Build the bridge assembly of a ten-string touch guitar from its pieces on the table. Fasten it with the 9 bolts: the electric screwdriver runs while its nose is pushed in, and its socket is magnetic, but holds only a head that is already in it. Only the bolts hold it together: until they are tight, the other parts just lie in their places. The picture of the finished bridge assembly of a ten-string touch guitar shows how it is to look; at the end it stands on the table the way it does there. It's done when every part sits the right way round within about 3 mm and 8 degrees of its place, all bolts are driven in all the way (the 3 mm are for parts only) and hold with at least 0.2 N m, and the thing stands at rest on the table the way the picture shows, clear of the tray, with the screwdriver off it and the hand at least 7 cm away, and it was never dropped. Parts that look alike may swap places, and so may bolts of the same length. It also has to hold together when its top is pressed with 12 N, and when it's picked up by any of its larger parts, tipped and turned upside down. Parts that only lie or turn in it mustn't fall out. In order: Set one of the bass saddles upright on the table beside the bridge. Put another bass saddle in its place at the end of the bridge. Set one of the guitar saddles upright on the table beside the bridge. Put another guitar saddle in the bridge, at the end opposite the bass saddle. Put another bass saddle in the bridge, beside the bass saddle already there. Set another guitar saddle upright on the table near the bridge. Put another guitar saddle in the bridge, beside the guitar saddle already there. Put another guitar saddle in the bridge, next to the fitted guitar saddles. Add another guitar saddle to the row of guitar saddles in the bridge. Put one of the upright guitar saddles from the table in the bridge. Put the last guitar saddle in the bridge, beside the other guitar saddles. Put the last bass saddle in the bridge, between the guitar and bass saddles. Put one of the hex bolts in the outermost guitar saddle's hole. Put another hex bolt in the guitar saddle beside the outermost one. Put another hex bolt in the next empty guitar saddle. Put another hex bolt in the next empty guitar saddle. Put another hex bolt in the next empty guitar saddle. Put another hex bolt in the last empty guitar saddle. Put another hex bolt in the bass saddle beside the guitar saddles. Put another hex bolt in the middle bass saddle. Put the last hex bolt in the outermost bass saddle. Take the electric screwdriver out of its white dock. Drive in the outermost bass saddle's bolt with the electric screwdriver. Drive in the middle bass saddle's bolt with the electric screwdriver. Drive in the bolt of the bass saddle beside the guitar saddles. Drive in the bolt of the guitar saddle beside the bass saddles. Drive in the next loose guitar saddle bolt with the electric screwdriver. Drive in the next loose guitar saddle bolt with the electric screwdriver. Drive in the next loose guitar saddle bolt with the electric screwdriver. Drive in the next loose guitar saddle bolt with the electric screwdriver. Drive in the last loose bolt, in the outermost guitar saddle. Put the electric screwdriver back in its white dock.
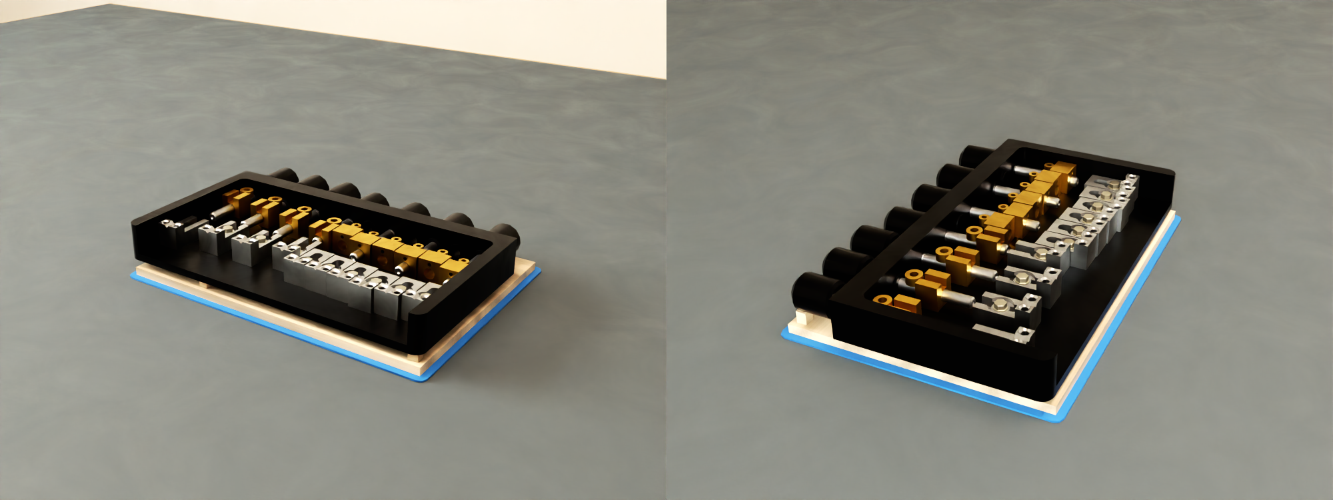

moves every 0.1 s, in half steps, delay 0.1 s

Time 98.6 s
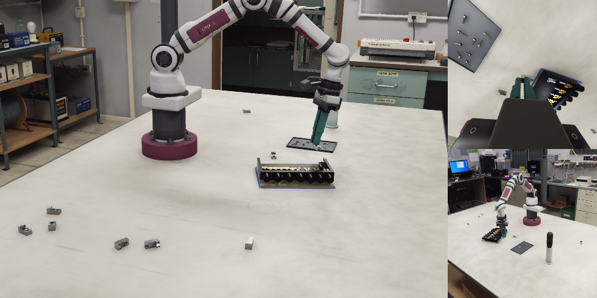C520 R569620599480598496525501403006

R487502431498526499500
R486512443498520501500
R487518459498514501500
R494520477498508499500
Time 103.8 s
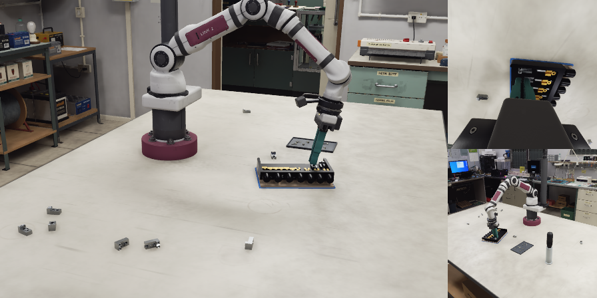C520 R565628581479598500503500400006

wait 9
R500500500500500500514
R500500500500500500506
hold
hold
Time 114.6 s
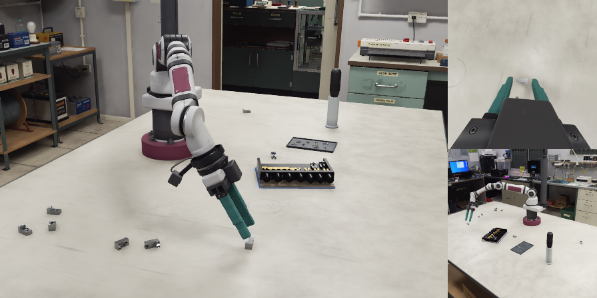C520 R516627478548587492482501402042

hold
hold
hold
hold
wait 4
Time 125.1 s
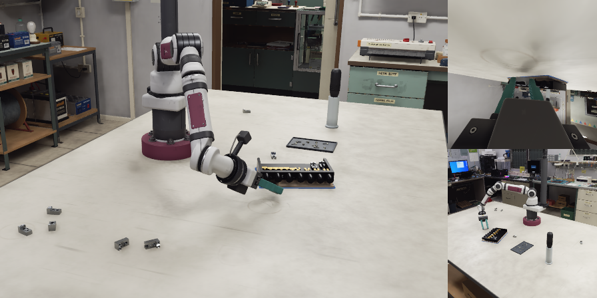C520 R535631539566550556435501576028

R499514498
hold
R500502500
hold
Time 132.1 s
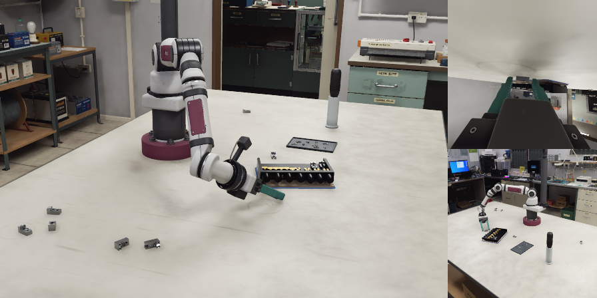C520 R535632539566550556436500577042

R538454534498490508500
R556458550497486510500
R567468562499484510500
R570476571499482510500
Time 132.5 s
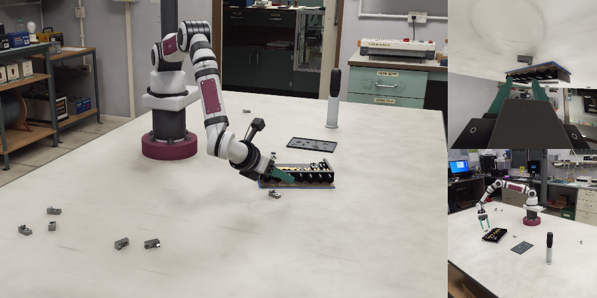C520 R542623546561554558432498573042

R569480577497480510500
R566484580495482509500
R562486584495484509500
R558490584495482509500
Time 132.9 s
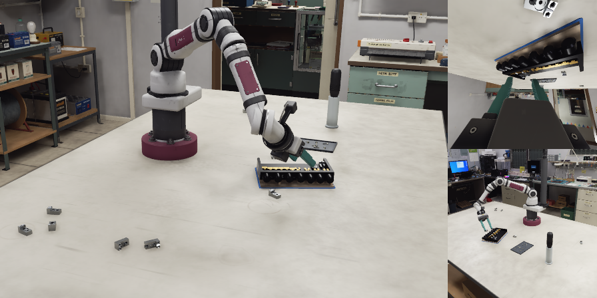C520 R557619562548560564423494563042

R556492586495482509500
R551494588496484507500
R546494591494484506505
R541496594494484506500
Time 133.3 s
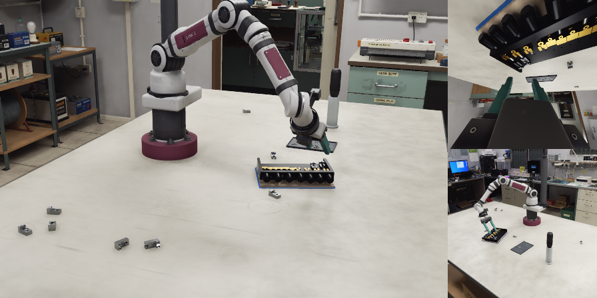C520 R569617580535566566416491554042

R538496597494484506503
R533496600494484505500
R528496602494484505500
R523496603493484504500
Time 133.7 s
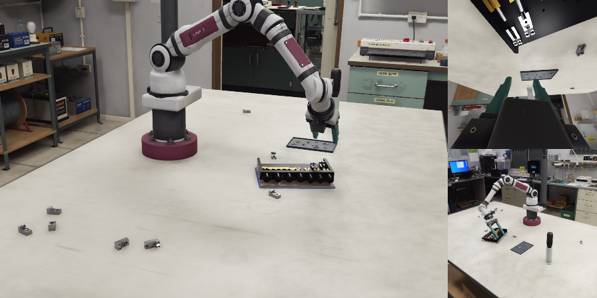C520 R577616601524571566411489544046

R517496603493484504500
R513498602493484504500
R509498601493484502503
R503498601493486502500
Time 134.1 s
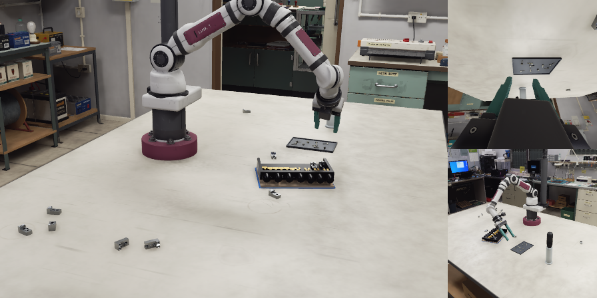C520 R581615623513576564406489533045

R498500602493486502505
R495500605493486502500
R491498606494484500500
R484500602494484500500
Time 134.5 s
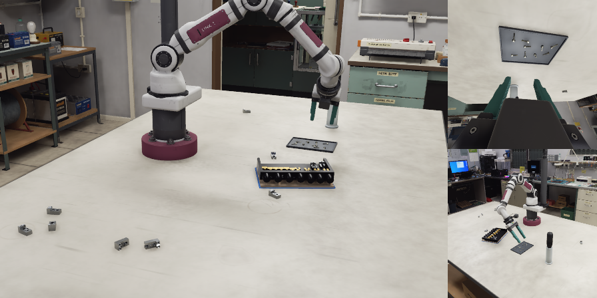C520 R581615645505580560404489524050

R479504602494486500500
R476506601496486501500
R474506601496486499500
R470504600494486498500
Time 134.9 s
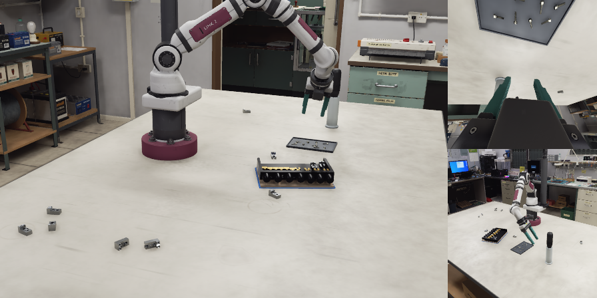C520 R577616667499583556402489514050

R463502595494486498500
R457504594494486498500
R453506594494488498500
R447504593495488496500
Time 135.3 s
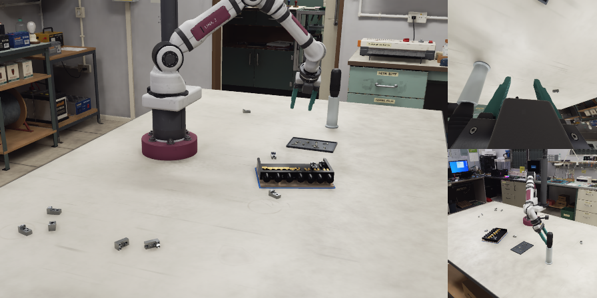C520 R569617688494586551400491504050

R442504589497486497500
R437504583497486497500
R436506581495488496500
R432508580495488496500
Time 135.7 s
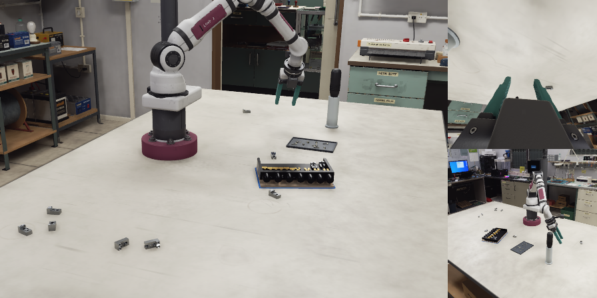C520 R557618707492588547400494495050

R431510577497486497500
R428512572497488497500
R425514567497488497500
R426516557499488498500
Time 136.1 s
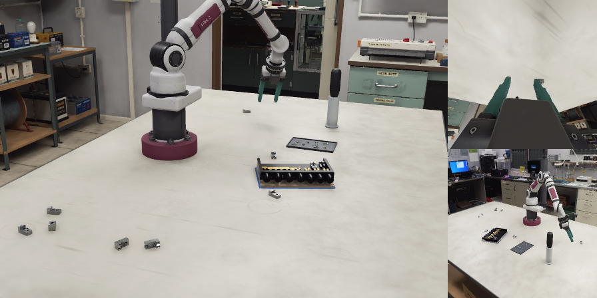C520 R542620723491590542401497486050

R431518548499490496500
R442520539499492496500
R455524532499494498500
R468526522500496500500
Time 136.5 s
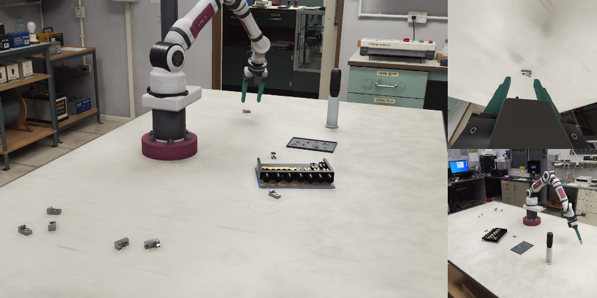C520 R528623734491591540402500479050

R481524513500498500500
R491516503
R498506501
hold
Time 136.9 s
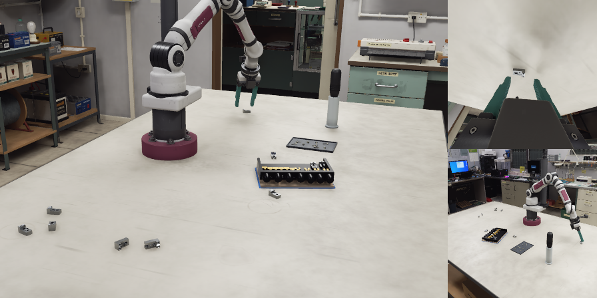C520 R523628737491592539403500477050

hold
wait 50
R500504500
R500508500500502500500
R500512500
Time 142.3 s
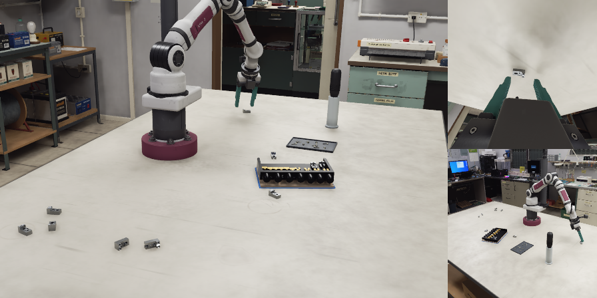C520 R523629737491592539403500477050

R498512499500502500500
R498510499
R500506500
R502504501
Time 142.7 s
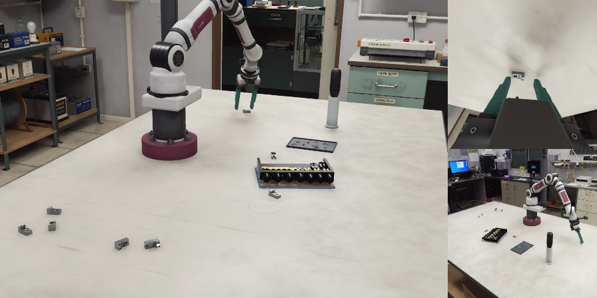C520 R523631737491592539402500479050

R499504502
hold
R500500500
R500500500500500500460
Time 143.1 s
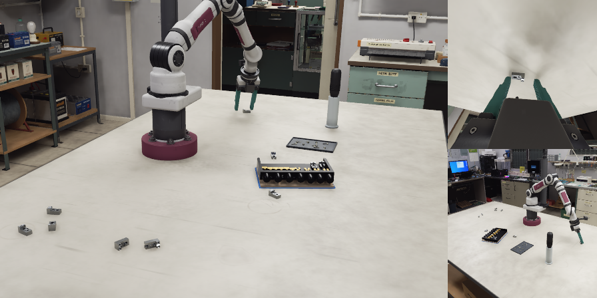C520 R523632738491592539402500479050

R500500500500500500460
R500500500500500500460
hold
R500500500500500500464
hold
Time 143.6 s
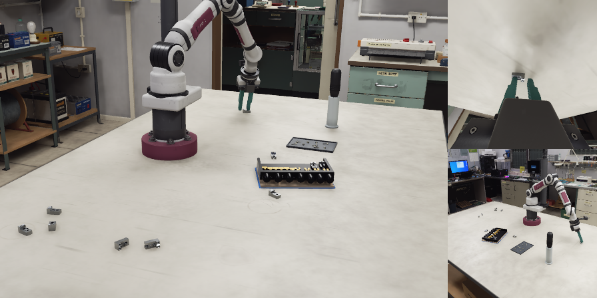C520 R523632738491592539402500479015

hold
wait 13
R500498500
R502486499
R507470498500502500500
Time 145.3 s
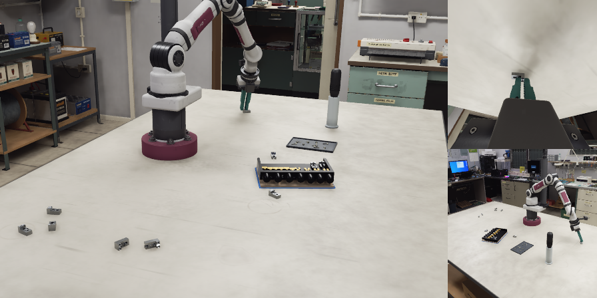C520 R523631738491592539402500478007

R524458482500508500500
R544456465500514500500
R558460446500520500500
R565470432498522499500
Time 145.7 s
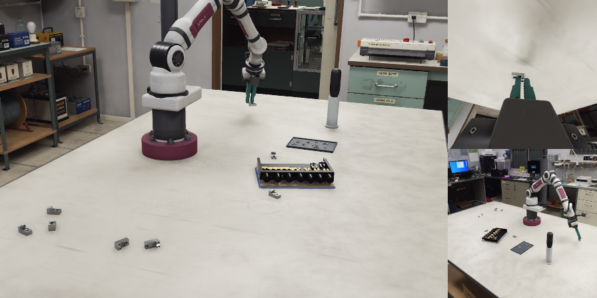C520 R529622733494591541401500486007

R567478424498524499500
R566482422498526499500
R562484419498526499500
R559488415498526501500
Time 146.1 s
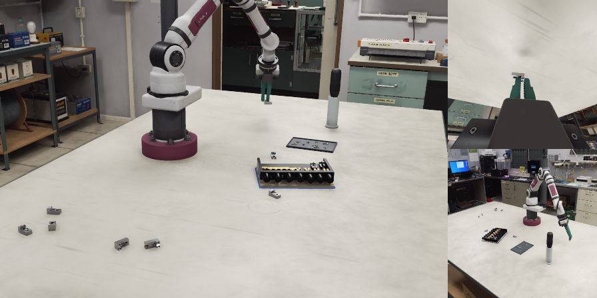C520 R543617716502591541400500504007

R553490409498526501500
R547492406498526499500
R542494402498528499500
R536494400498528499500
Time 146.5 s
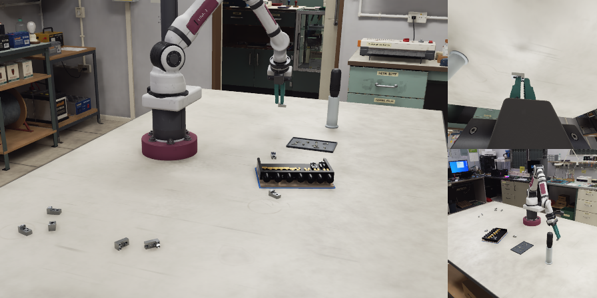C520 R554615697509591540403500523007

R530496400498528499500
R526498399496526499500
R522498398496528501500
R517502396498528501500
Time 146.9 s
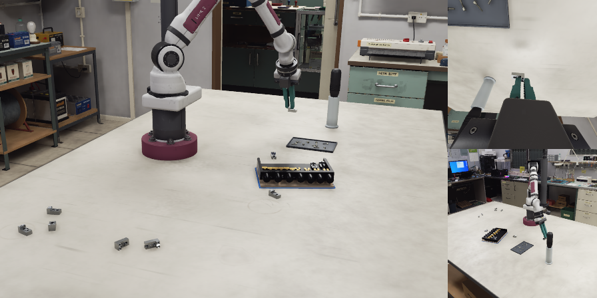C520 R561614676517591537409500542007

R511502395498530499500
R505500395498530499500
R498498395498530501500
R494500394498530501500
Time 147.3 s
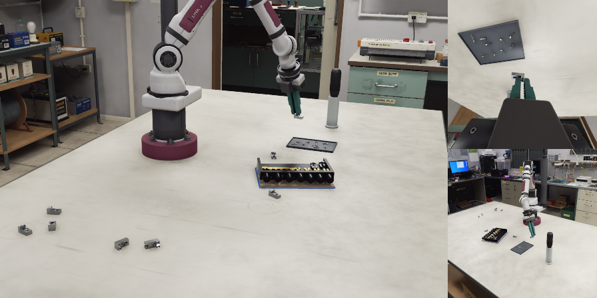C520 R563613654525591533420500560007

R490500395498530501500
R486500395498532501500
R479502396498532501500
R473502396498532501500
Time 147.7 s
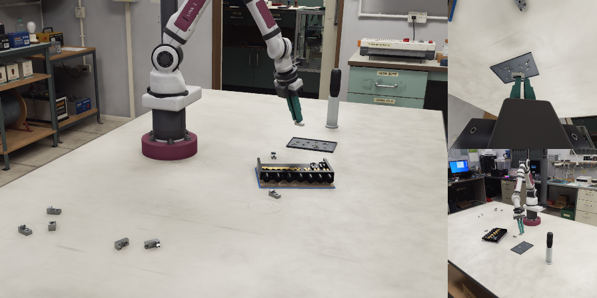C520 R560613632531591527436499576007

R465504402498532501500
R459508406498534501500
R453510408498534501500
R448512411497536503500
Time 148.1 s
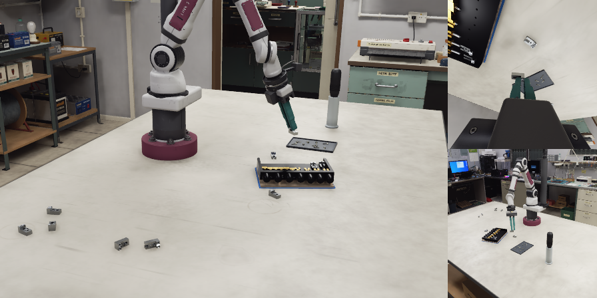C520 R553613611537591519455499590007

R443514414497536503500
R440516415498536501500
R440518421498534501500
R443522433497532503500
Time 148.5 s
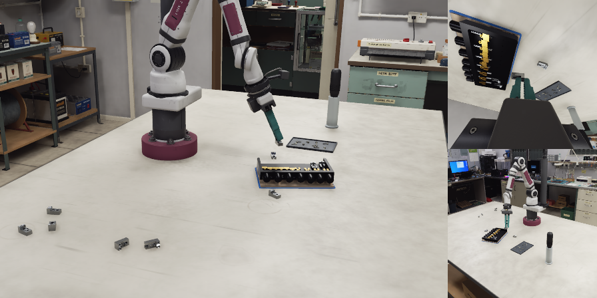C520 R541616593541591509480499598007

R453524448497526503500
R465526462498520501500
R480524477498512501500
R493518489
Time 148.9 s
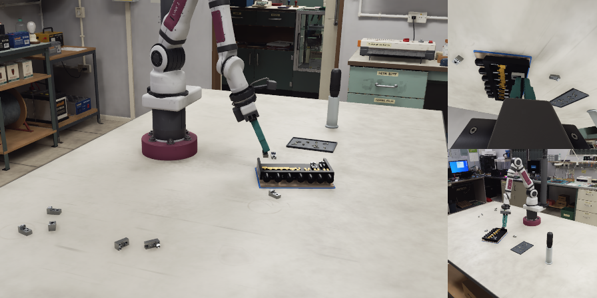C520 R532621583541591502497499600007

R499510498
hold
hold
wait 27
R500502500
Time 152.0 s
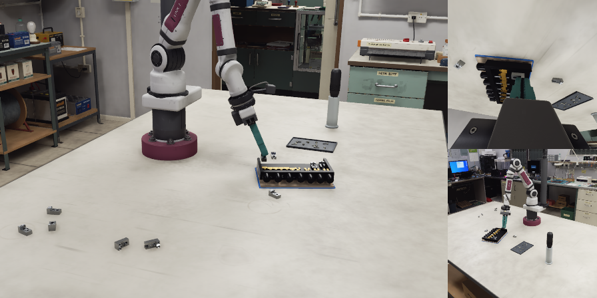C520 R531622582540591501498500600007

R502512499
R502526499
R501530498
R499520498
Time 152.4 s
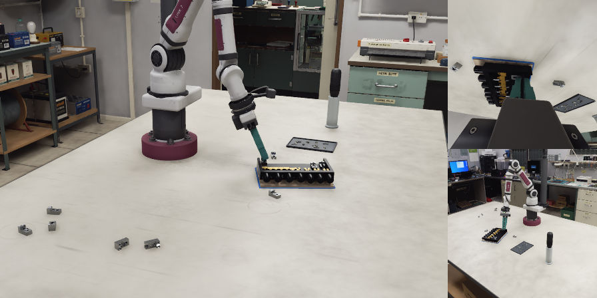C520 R532626582540592501497500600007

hold
hold
hold
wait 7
R499500498
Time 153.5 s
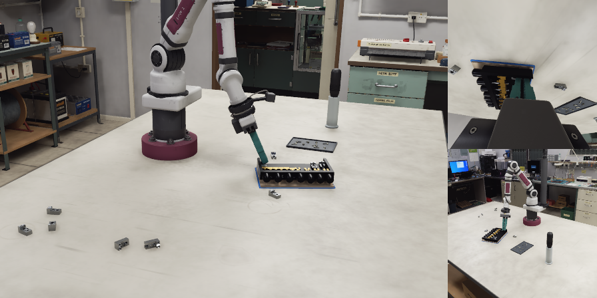C520 R532628582540591501498500600007

hold
R499500498
hold
hold
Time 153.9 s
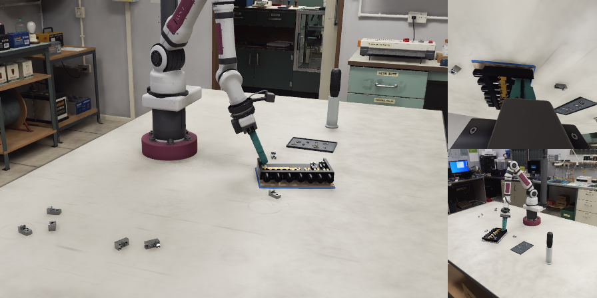C520 R531628581540591501497500600007

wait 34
R500500500500500500514
R500500500500500500506
hold
hold
hold
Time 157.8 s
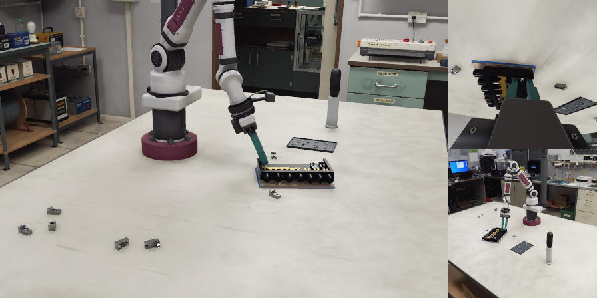C520 R531628581540591501498500600013

hold
R500498500
R500488500
R499476496498496501500
R498468472489482501500
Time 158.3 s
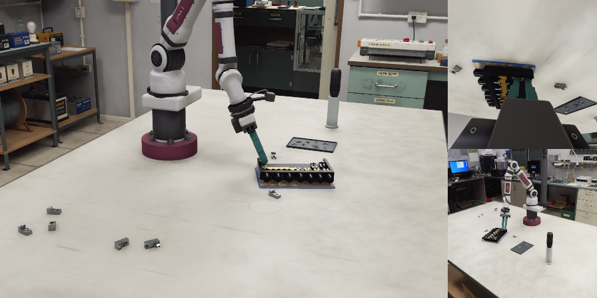C520 R531627581540591501498500600013

R497468447480468502500
R497474422471458506500
R497478405469454507504
R493484398468452509500
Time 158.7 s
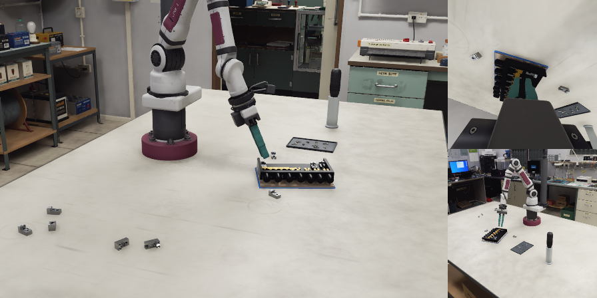C520 R531620571539592497477513596013

R487490398470454510505
R483492397472456510500
R479496396473456513507
R472498398475458513500
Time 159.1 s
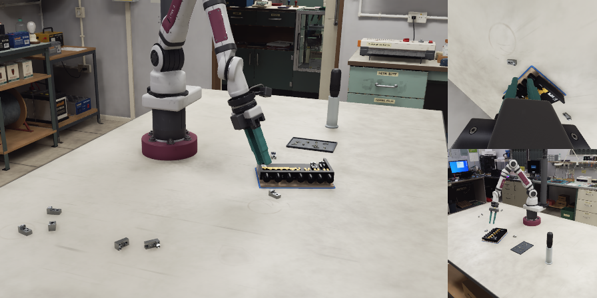C520 R528618549535593490445529578020

R467500402478460512506
R460500404479460513500
R456502405479460515507
R452502410481462515500
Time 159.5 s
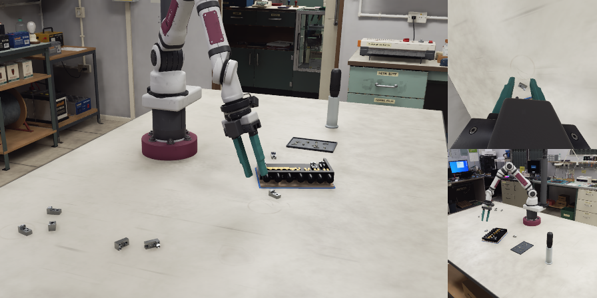C520 R521617527531594485421534552033

R449504413483464516500
R444506416483464514500
R438506416483462514500
R434506420485462514500
